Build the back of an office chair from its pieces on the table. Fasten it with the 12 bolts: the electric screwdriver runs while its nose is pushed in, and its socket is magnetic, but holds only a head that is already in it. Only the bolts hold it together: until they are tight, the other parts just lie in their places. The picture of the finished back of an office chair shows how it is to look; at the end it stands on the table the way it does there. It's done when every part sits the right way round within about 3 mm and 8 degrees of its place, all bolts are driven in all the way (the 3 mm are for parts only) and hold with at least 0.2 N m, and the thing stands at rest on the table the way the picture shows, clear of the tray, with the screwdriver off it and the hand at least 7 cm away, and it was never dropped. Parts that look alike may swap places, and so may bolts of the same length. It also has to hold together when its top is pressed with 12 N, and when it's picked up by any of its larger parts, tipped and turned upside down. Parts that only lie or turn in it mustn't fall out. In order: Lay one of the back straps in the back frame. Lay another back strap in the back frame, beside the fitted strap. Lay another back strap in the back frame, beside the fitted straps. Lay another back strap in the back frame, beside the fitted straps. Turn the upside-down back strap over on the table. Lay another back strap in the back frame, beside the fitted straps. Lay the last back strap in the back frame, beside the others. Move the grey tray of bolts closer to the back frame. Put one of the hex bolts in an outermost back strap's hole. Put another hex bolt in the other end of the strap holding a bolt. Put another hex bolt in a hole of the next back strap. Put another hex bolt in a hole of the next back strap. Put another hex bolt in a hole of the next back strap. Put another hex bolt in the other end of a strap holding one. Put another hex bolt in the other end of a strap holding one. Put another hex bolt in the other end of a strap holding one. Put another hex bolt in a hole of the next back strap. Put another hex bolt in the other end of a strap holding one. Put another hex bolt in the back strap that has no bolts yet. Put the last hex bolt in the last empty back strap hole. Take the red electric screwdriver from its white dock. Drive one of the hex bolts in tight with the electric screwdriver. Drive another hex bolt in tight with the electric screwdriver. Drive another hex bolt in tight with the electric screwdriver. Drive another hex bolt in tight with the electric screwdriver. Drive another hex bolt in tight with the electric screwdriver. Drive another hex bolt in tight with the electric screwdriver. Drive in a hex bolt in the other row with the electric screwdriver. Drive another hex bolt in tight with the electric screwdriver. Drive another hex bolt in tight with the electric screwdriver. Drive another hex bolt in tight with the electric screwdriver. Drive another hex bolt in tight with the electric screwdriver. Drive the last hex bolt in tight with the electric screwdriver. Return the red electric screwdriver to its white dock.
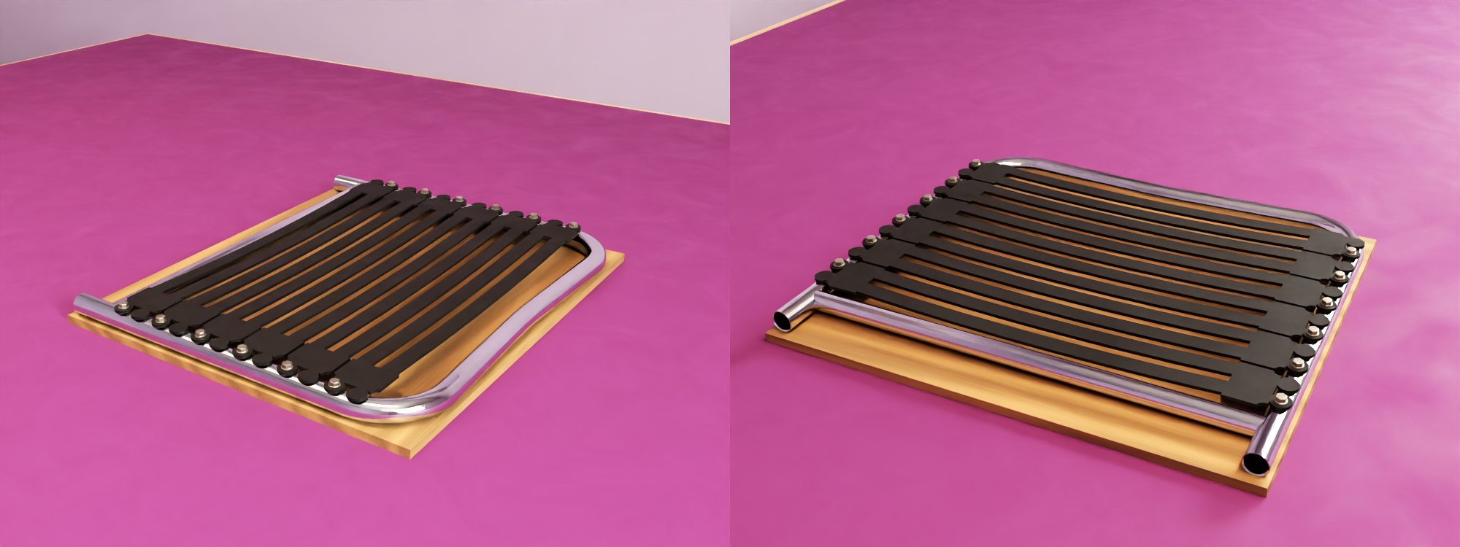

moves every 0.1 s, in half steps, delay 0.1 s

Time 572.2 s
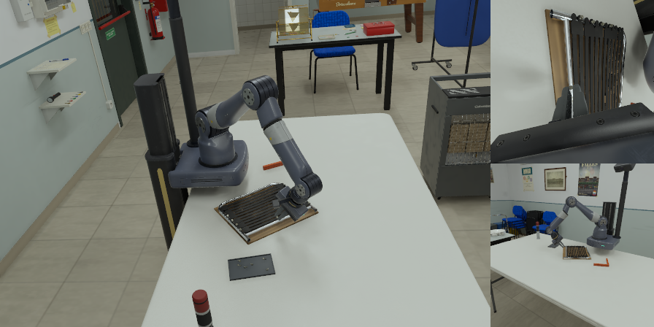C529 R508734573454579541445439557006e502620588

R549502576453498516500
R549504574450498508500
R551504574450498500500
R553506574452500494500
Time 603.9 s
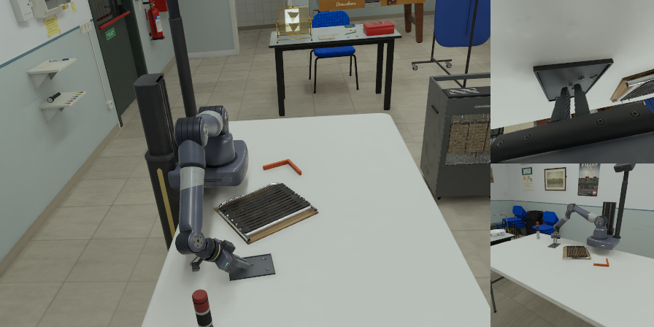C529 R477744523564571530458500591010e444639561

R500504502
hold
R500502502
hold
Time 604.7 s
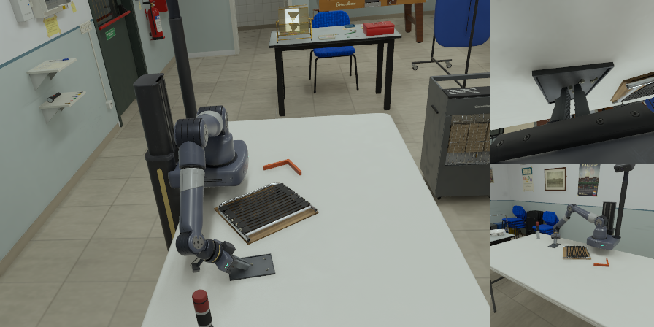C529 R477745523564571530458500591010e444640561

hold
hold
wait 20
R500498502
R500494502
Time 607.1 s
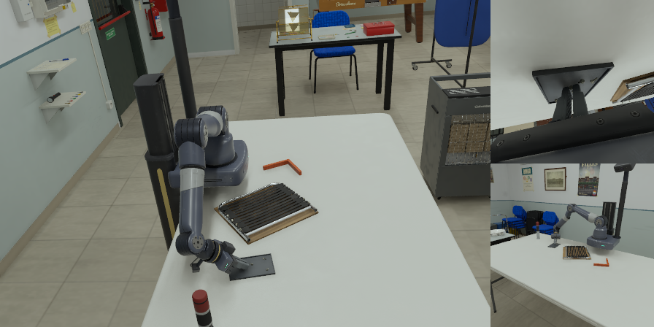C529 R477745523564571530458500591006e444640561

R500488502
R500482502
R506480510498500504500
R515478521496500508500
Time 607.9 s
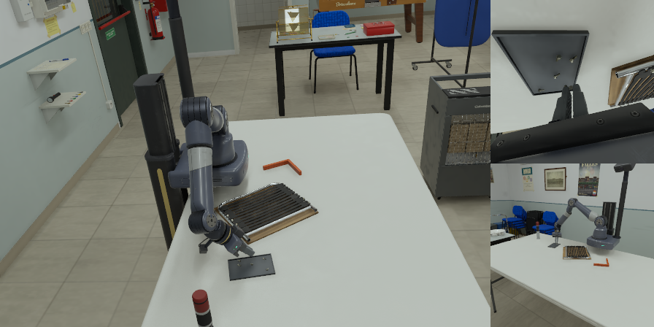C529 R483739533553581525457500590006e450625566

R544494584487498529500
R544500584487498529500
R544502584487496529500
R544502586487496527500
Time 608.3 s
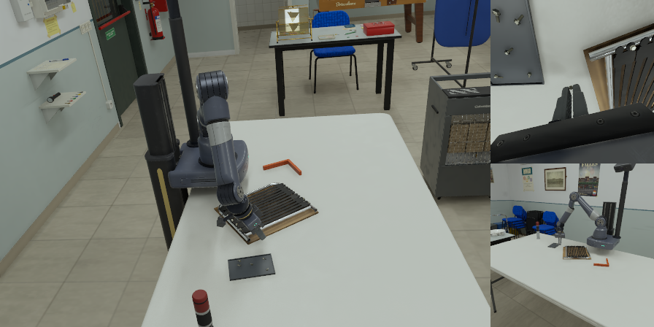C529 R493738551534592517456499590006e463609577

R544502584485498527500
R544502582485498527500
R543500576487498527500
R543496572489498524500
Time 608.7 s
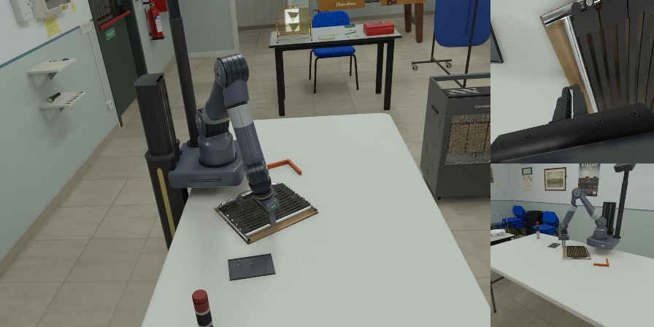C529 R503738569514599507454500589006e479601590

R543496568489500522500
R539498562489500522500
R537502566489498522500
R539502572487498525500
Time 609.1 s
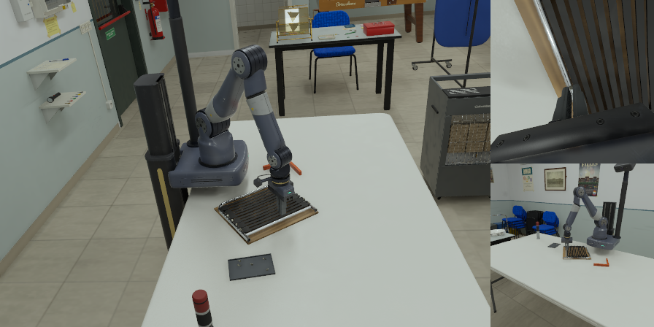C529 R512738584495600498453500588006e494599603

R537500574487500525500
R539498574487500525500
R539498574485500527500
R541500576483498529500
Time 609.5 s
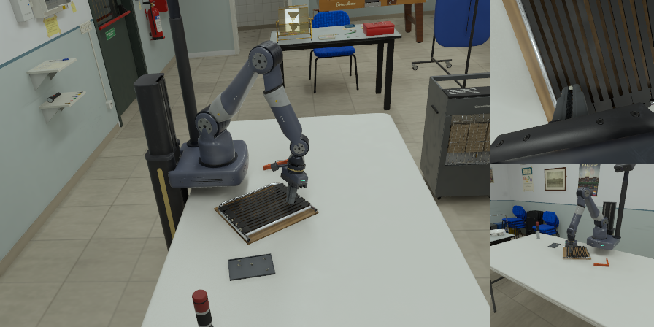C529 R521738600477596487452500588006e508601618

R537500568485498529500
R531502559487500525500
R522504541491500518500
R515506523495498512500
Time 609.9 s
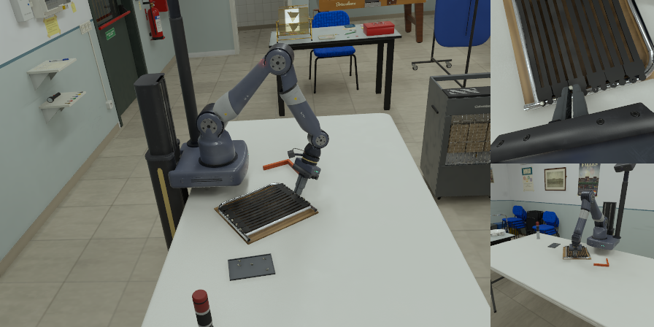C529 R529738615458588476451501587006e520608633

R506504510496500506500
hold
hold
hold
hold
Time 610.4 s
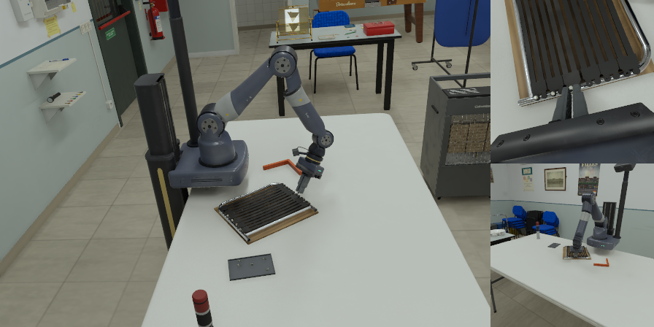C529 R530739617455585474451500587006e523611637

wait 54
R500500500
R502502498
R502504496
R500504496
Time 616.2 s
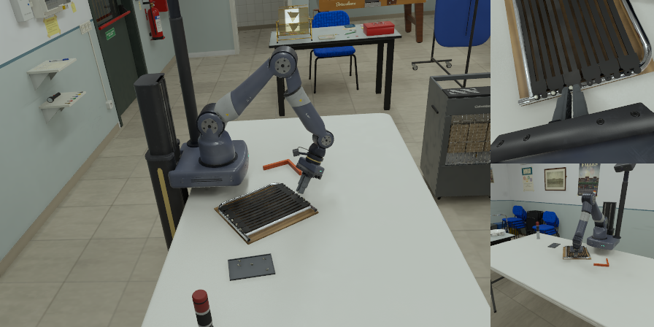C529 R531739616455585474451500587006e524612637

R500504496
R498504498
R498504500
hold
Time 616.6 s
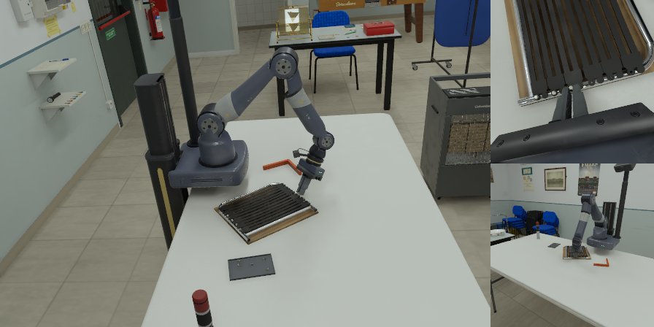C529 R531740616455585474451500587006e524613636

R500500500
R500500500
hold
R498500500
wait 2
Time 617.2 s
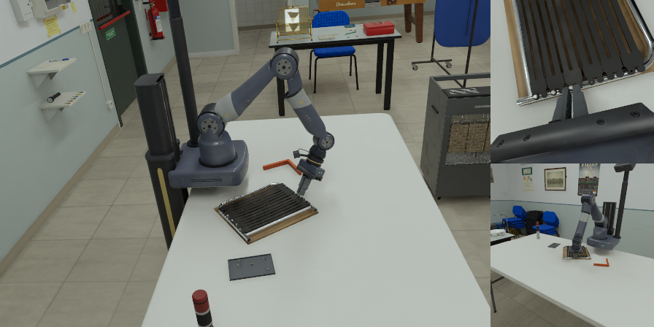C529 R531741616455585474451500587006e524613636

R498500498
hold
hold
R500500500
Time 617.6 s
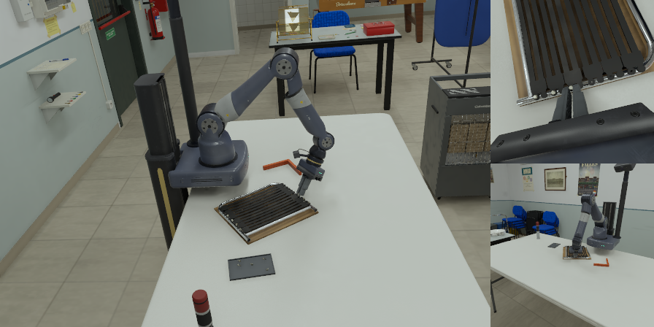C529 R531741616455585474451500587006e525613636

R500498502
hold
R498500500
R498502498
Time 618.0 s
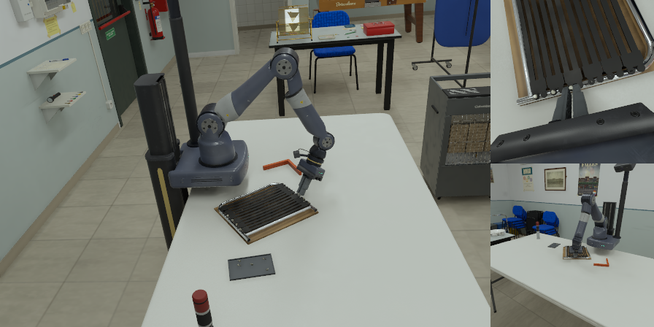C529 R531741616455585474451500587006e525613637

hold
R498504498
hold
R498500498
hold
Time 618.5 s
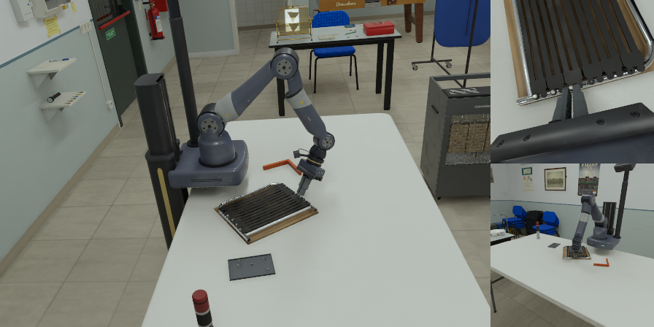C529 R531741616454585474451500587006e525613636

hold
hold
hold
hold
R498498500
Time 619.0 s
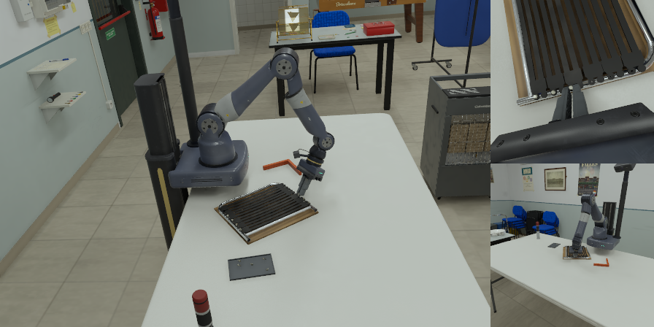C529 R531741616455585474451500587006e525613636

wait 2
R496500498
hold
R498500496
hold
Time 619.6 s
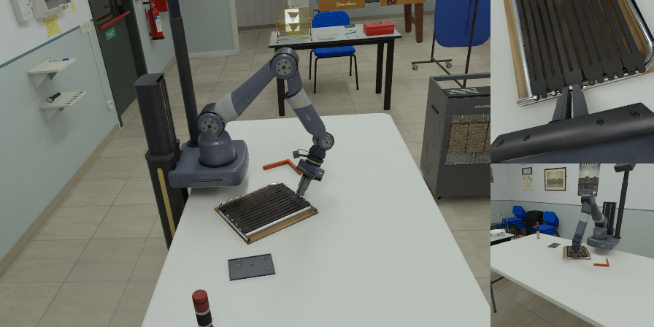C529 R531741616455585474451500587006e524613636

R500500500
R500502502
R500500502
R498498502
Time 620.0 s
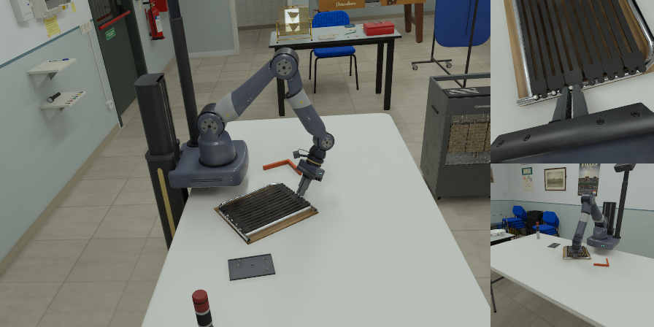C529 R531741616455585474451500587006e525613636

R496498502
R496500500
R496500498
R498500496
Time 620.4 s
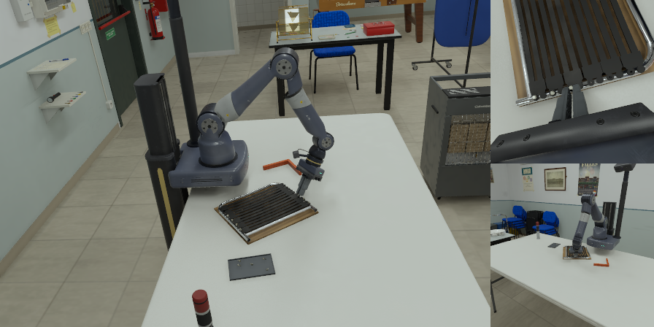C529 R531741616455585474451501587006e525613636

hold
R502500500
R500500500
R498500500
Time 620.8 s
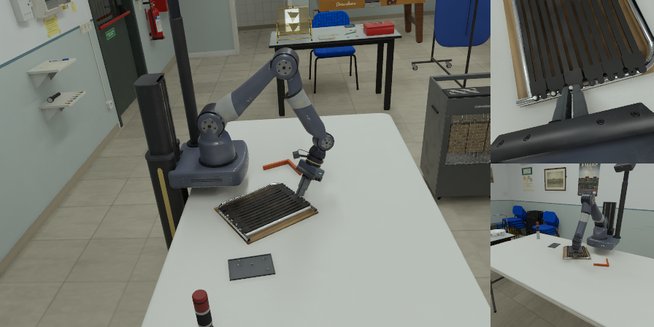C529 R531741616455585474451500587006e525613636

R498500500
hold
hold
R498500500
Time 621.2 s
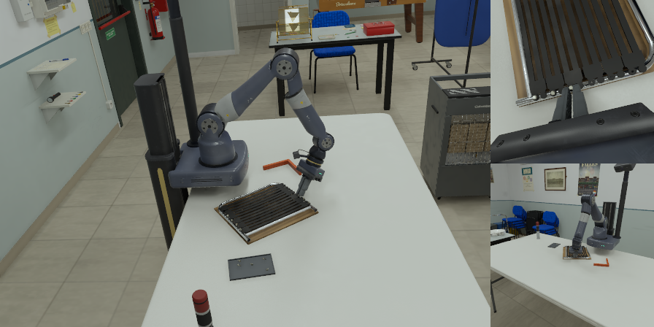C529 R531741616455585474451500587006e525613636

hold
hold
hold
hold
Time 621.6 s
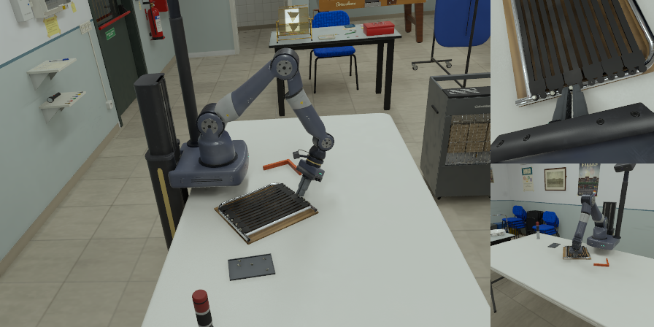C529 R531742616455585474451500587006e525614636

hold
hold
hold
hold
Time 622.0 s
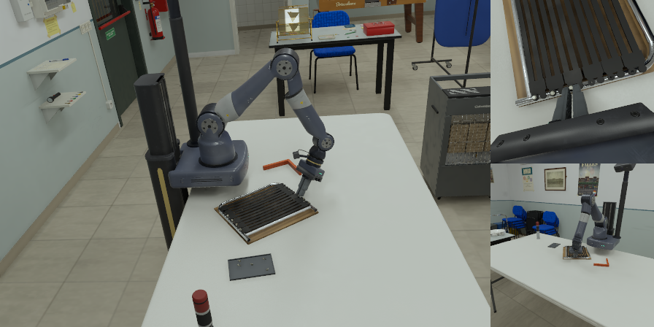C529 R531742616455585474451500587006e525614636

hold
hold
hold
hold
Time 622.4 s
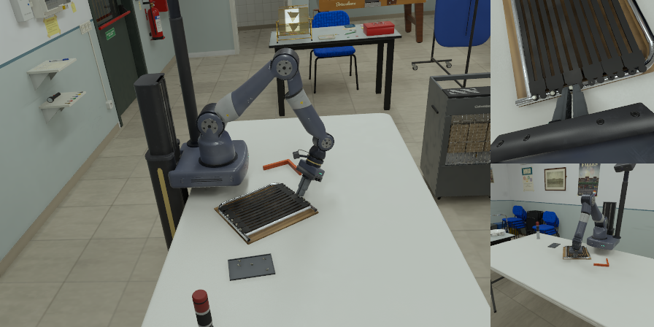C529 R531742616455585474451500587006e525614636

hold
hold
hold
hold
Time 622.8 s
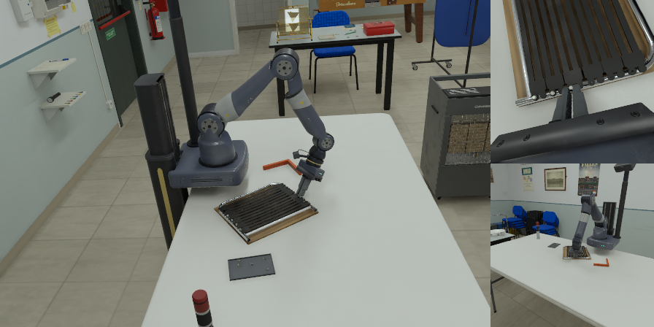C529 R531742616455585474451500587006e525614636

hold
R498500498500500500514
R498500498500500500504
hold
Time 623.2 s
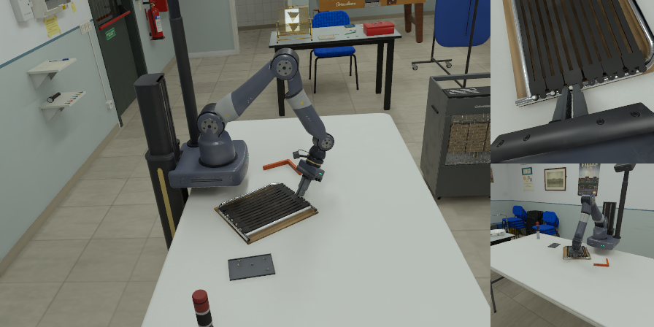C529 R531742616455585474451500587010e525614636

R500496500
R500494500
R498490502
R496488502
